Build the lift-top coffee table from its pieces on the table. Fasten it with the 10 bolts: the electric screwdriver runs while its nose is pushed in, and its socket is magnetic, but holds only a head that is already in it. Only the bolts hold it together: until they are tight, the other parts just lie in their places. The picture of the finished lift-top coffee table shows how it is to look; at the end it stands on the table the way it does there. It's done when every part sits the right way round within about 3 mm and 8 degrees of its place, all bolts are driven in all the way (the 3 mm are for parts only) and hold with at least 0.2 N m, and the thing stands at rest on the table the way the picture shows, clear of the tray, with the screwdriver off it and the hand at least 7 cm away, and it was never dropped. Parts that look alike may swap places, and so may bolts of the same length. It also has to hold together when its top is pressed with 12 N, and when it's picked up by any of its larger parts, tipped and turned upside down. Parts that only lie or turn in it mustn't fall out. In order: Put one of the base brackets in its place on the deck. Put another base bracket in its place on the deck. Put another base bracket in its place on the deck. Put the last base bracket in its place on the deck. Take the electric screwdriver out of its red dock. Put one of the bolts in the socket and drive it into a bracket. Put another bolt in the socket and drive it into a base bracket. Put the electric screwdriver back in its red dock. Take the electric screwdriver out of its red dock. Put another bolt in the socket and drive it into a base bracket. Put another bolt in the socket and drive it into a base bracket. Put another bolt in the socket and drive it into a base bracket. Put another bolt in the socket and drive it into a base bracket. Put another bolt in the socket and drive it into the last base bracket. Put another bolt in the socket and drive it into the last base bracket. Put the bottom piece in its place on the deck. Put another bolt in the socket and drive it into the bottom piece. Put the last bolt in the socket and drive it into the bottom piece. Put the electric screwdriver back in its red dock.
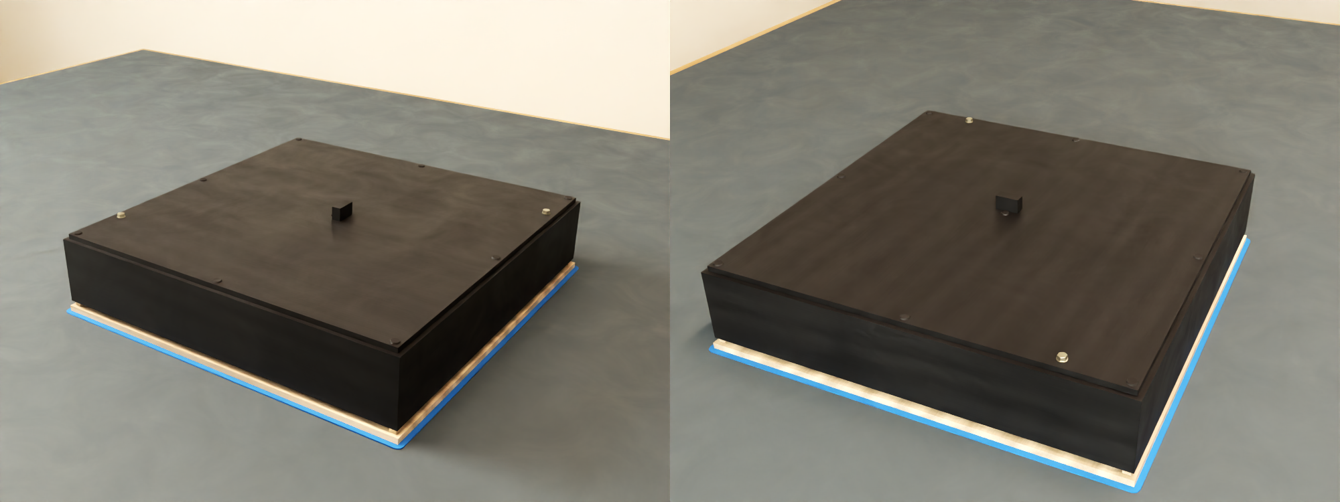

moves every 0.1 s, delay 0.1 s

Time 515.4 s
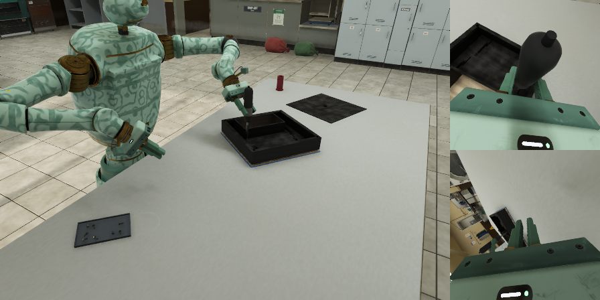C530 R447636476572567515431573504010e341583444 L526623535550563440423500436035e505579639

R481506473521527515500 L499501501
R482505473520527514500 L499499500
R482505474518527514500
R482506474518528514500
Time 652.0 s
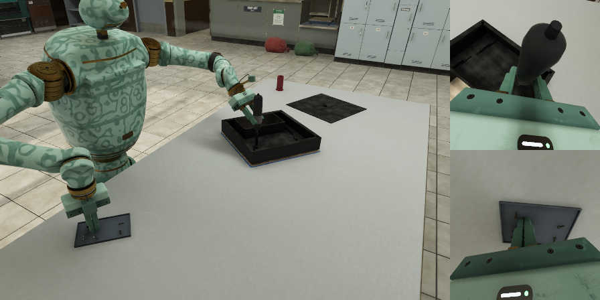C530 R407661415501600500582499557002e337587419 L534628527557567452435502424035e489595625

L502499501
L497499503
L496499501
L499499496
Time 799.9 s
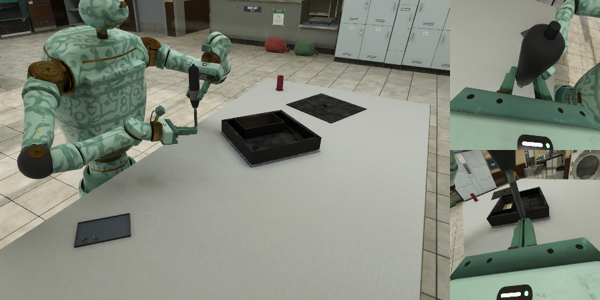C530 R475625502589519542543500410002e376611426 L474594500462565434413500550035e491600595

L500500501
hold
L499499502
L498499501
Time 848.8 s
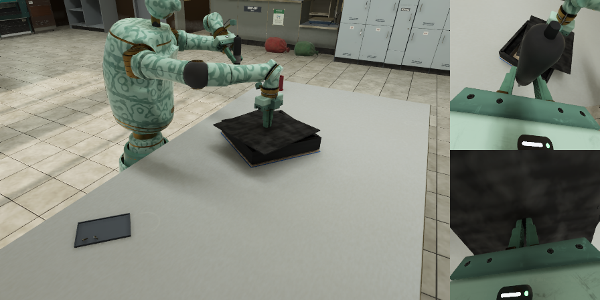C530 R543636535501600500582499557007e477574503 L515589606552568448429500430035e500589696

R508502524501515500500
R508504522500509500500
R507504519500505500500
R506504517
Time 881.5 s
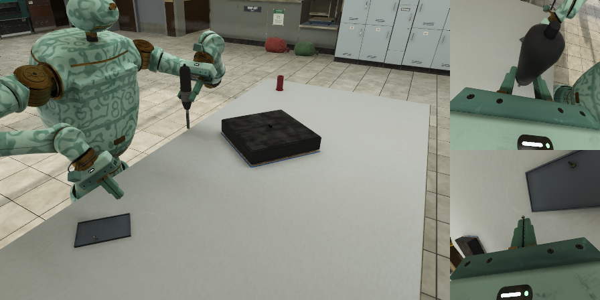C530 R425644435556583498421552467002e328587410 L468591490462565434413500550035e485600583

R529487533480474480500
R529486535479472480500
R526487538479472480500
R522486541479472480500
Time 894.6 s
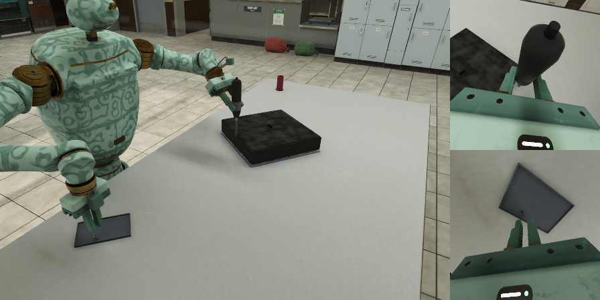C530 R413651407503600500548498588012e340590408 L513609513556565449433500426035e483598609

hold
hold
R499499500500500500500
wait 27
R499501501
R497503503
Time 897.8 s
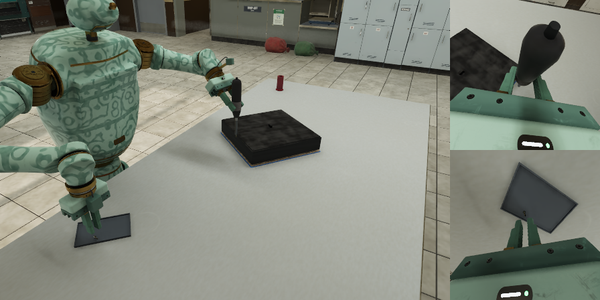C530 R413652406502600500551499586012e340590408 L513608513556565449433500426035e483598609

R494506504
R491510505
R491513505500501500500
R495514503
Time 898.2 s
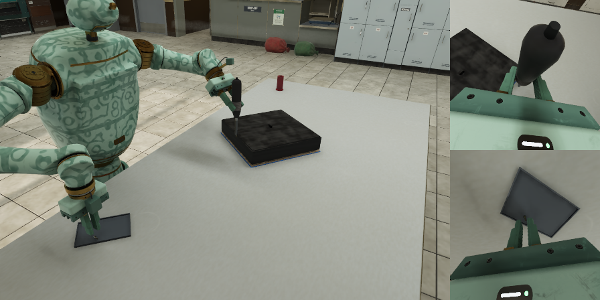C530 R411655407502600500551499586012e338591408 L513608513556565449432500426035e483598609

R498512501e501500499
R499508500
R499503500
hold
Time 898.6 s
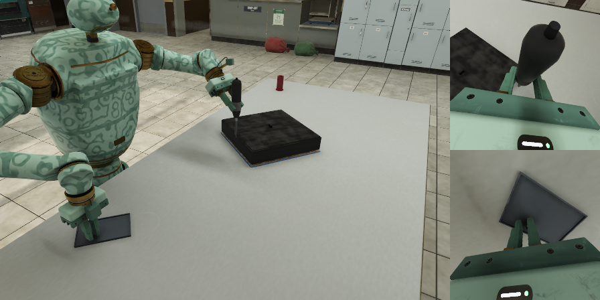C530 R410661408502600500552499585012e338591408 L513609513556565449433500426035e484599609

hold
R500500500500500500488
hold
hold
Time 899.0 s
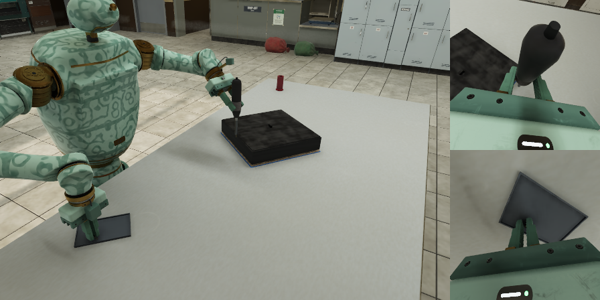C530 R409661408502600500552499585006e338591408 L513608513556565449433500426035e484598609

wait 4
R499499501
R499498502
R501498504
R502498507
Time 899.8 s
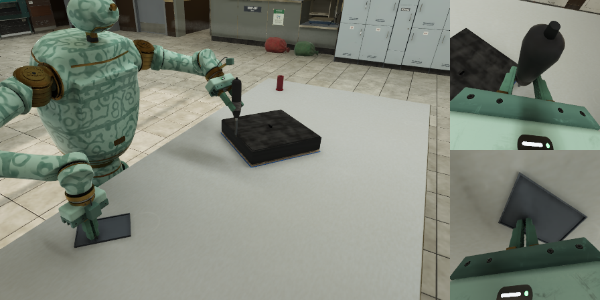C530 R409660408502600500552499585006e338591408 L513608513556565449433500426035e484598609

R502499509
R501500509
R501500506
R500500503500500500514
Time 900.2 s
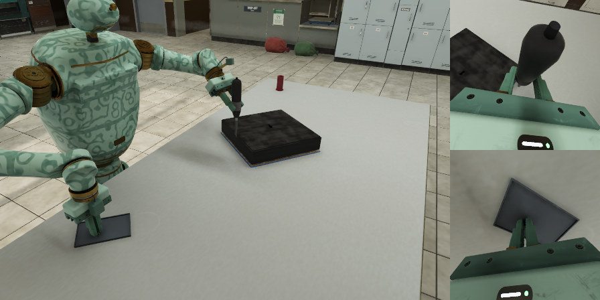C530 R410660412502600500552499585006e339591408 L513608513556565449433500426035e484598609

R500500502500500500505
R499500501
hold
hold
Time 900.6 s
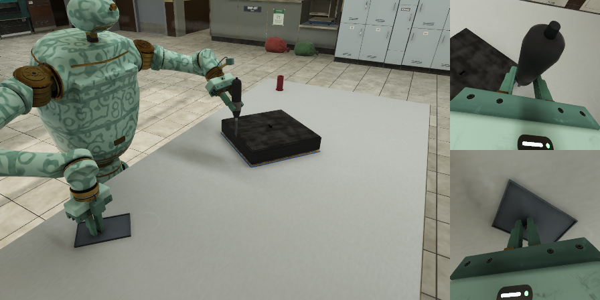C530 R411661412502600500552499585011e339592408 L513608513556565449433500426035e484598609

R500498500
R500495500
R502491498
R504488497500499500500
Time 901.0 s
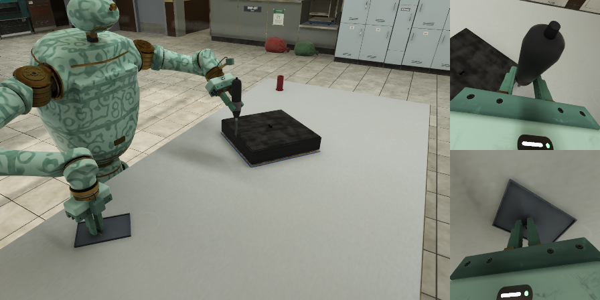C530 R411659412502600500552499585011e339591408 L513609513556565449433500426035e484598609

R506486497
R507485496500498500500
R507488496
R505492497
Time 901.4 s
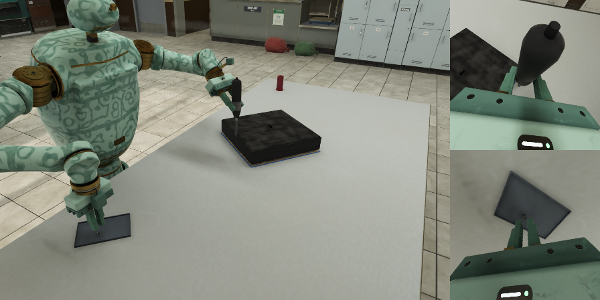C530 R414653410502600500550499586011e341590407 L513608513556565449433500426035e484598609

hold
R500498500
hold
hold
hold
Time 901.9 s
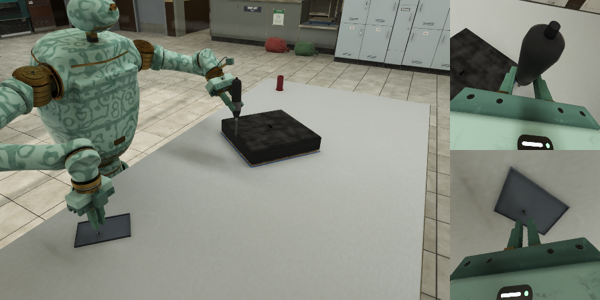C530 R415652410502600500550499586011e342590407 L513608513556565449433500426035e484598609

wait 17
R500502500500499500500 L502499500
R500505500500498500500 L505500499
R500510500500498500500 L510503498
R500514499500498500500 L516505497
R499515500 L519506496
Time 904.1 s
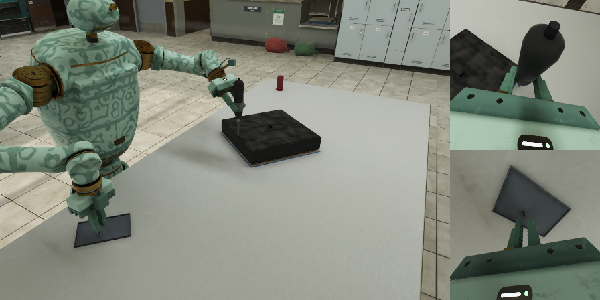C530 R415654410501600500549499587011e342591407 L514609513556565449433500426035e484599609

R499513500500499500500 L519506496
R500508501 L515506498
R500504501 L509506499
R499501500 L504504499
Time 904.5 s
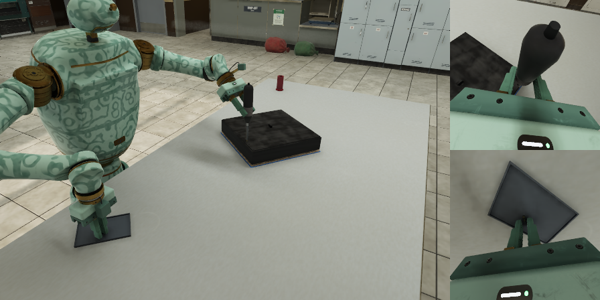C530 R415661409501600500547499588011e343593408 L524613511556565449432500426035e484601607

R499500500500500500496 L501502500
hold
L500500501
hold
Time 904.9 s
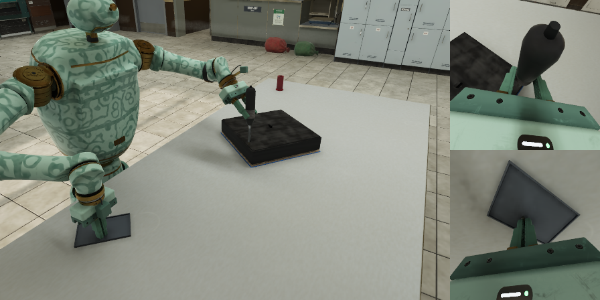C530 R415661409501600500547499588004e343594408 L525615510556565449432500426035e483602607

L499499501
R499500500 L498499501
R499501500 L498499500
R499502500 L500498499
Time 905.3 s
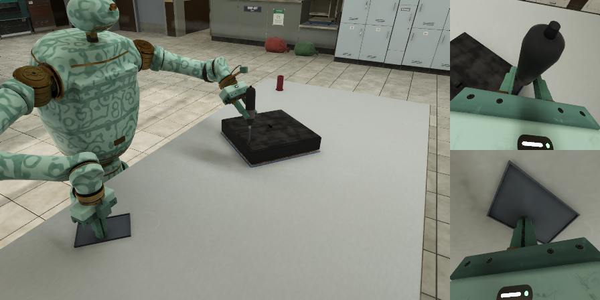C530 R415661409501600500547499588004e343594408 L525615511556565449433500426035e483602607

R500502500500500500495 L501498500
L499498501
L498499501
hold
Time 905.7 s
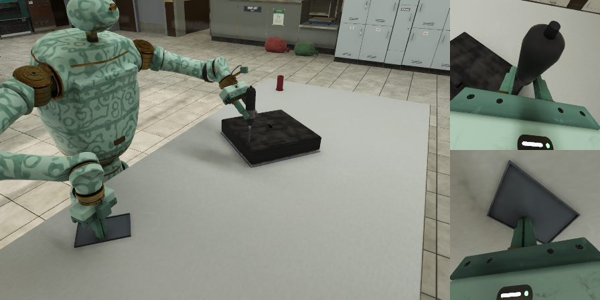C530 R415661409501600500547499588002e343594408 L525615511556565449432500426035e483602607

L500499499
hold
L500498502
L499498502
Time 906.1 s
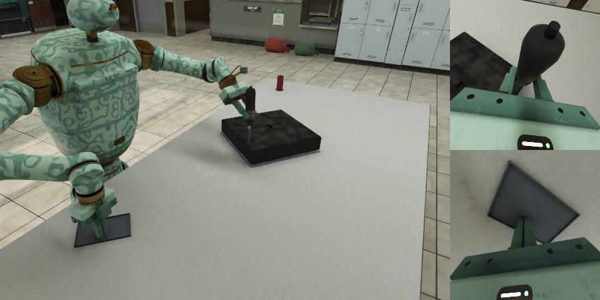C530 R415661409501600500547499588002e343594408 L525615510556565449433500426035e483602607

L498499499
L499499498
L502499499
L501498501
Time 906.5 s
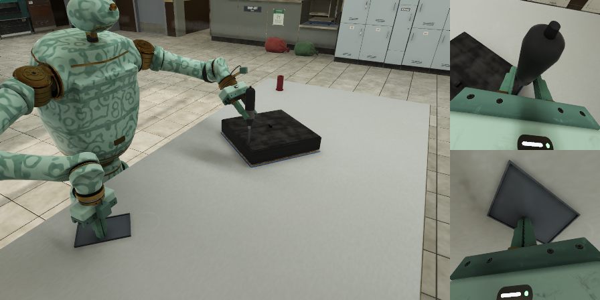C530 R415661409501600500547499588002e343594408 L525615510556565449433501426035e483602607

L498498503
L497499501
L499499497
L501499498
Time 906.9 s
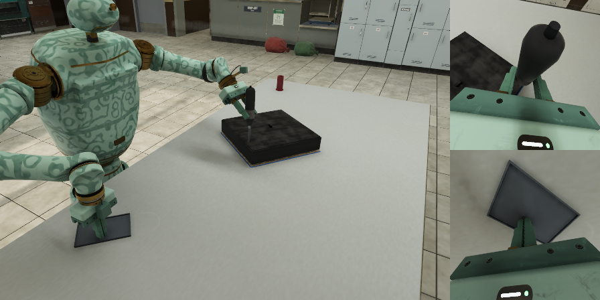C530 R415661409501600500547499588002e343594408 L525615511556565449433500426035e483602607

L501498502
hold
L499499501
hold
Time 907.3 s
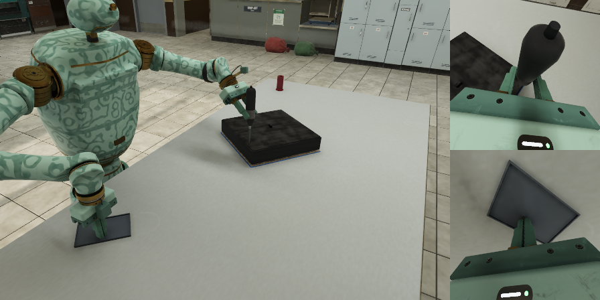C530 R415661409501600500547499588002e343594408 L525615511556565449432500426035e483602607

L499500500
hold
L499499500
L499498500
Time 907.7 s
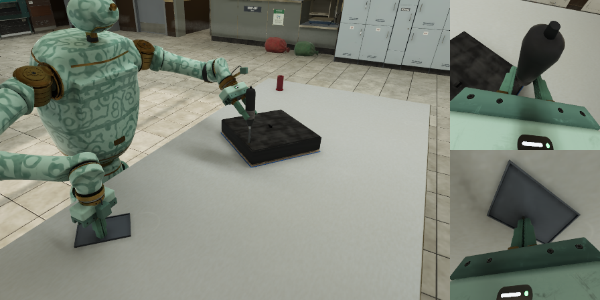C530 R415661409501600500547499588002e343594408 L525616511556565449433500426035e483602607

hold
hold
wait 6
L499502500
L499504500
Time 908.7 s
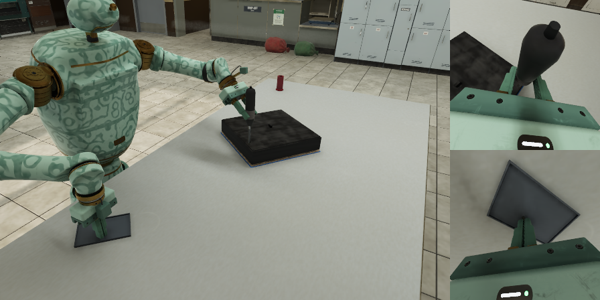C530 R415661409501600500547499588002e343594408 L525616511556565449433500426035e483602607

L500505500
L500506500
L500506500
L500505500
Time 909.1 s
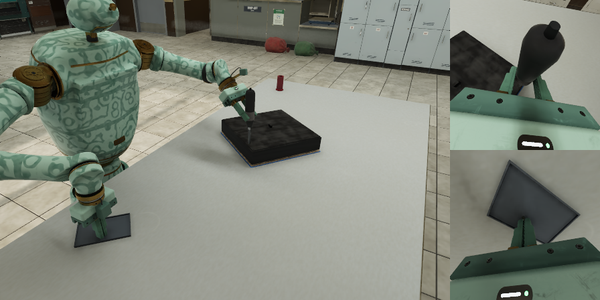C530 R415661409501600500547499588002e343594408 L525617511557565449433500426035e483603607

L500505500
L500506500
hold
L500506500
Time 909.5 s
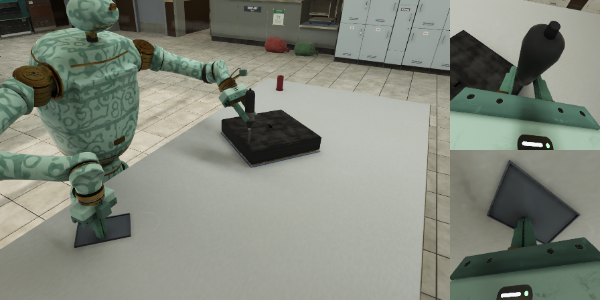C530 R415661409501600500547499588002e343594408 L525618511557564449433500426035e483604608

hold
hold
L500506500
hold
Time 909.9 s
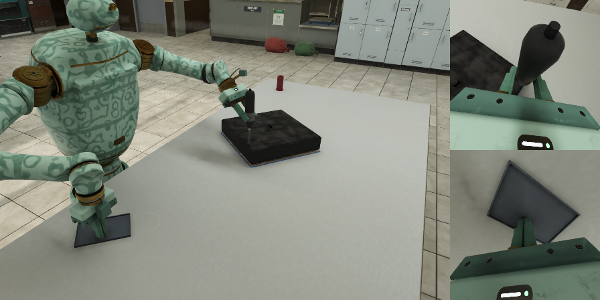C530 R415661409501600500547499588002e343594408 L525618511557564448433500426035e482604608

L500507500
hold
hold
hold
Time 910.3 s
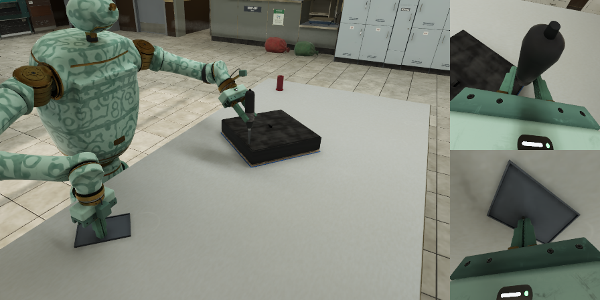C530 R415661409501600500547499588002e343594408 L525618511557564448433500426035e482604608

hold
hold
hold
hold
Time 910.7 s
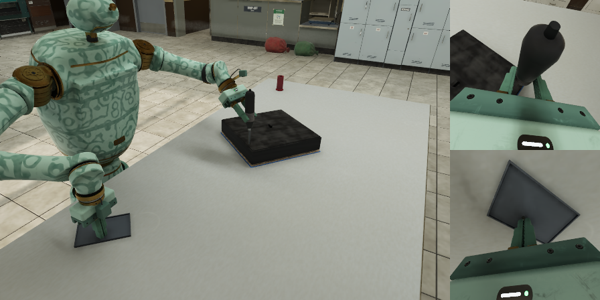C530 R415661409501600500547499588002e343594408 L525618511557564448433500426035e482604608

hold
L500506500
hold
L500507500
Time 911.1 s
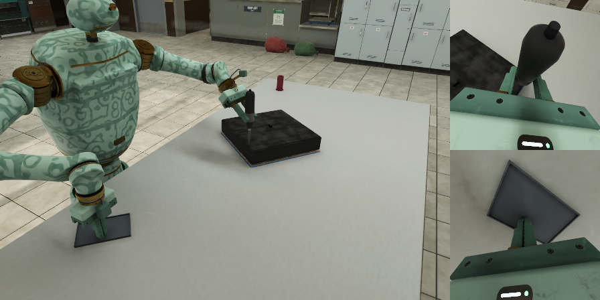C530 R415661409501600500547499588002e343594408 L525618511557564448433500426035e482604608

hold
hold
hold
hold
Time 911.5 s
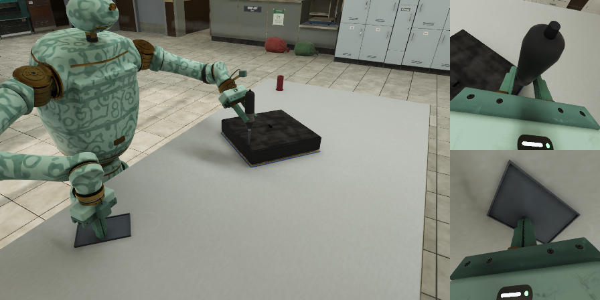C530 R415661409501600500547499588002e343594408 L525619511557564448433500426035e482604608

hold
hold
hold
hold
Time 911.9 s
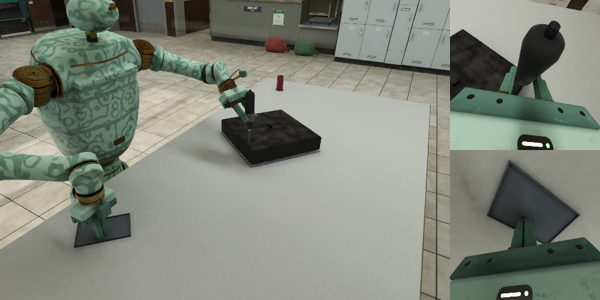C530 R415661409501600500547499588002e343594408 L525619511557564448433500426035e482604608

hold
hold
hold
hold
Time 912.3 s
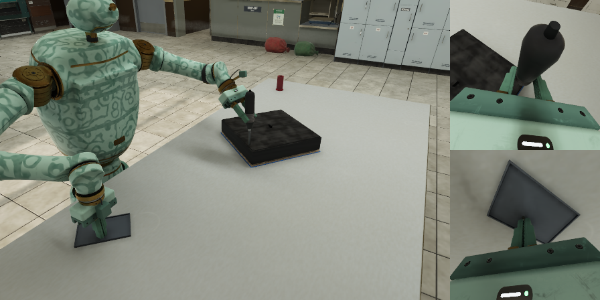C530 R415661409501600500547499588002e343594408 L525619511557564448433500426035e482604608

Le491525489
hold
L500507500
hold
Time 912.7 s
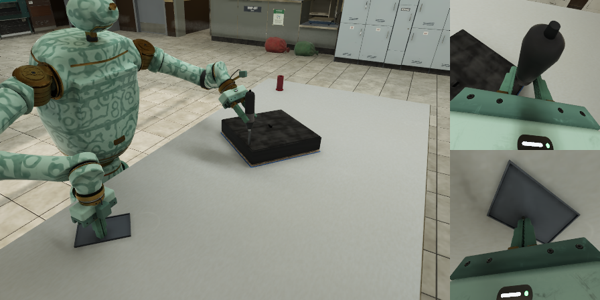C530 R415661409501600500547499588002e343593408 L525619511557564449433501426035e480610605

hold
hold
hold
hold
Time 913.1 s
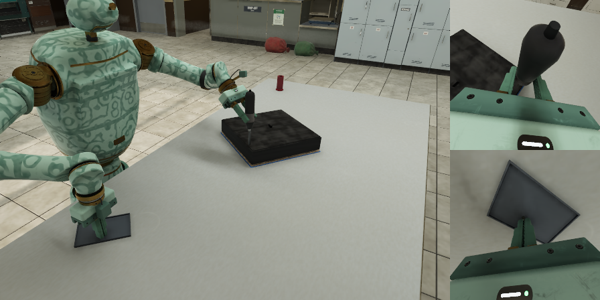C530 R415661409501600500547499588002e343594408 L525619511557564448433500426035e480610605

hold
hold
hold
hold
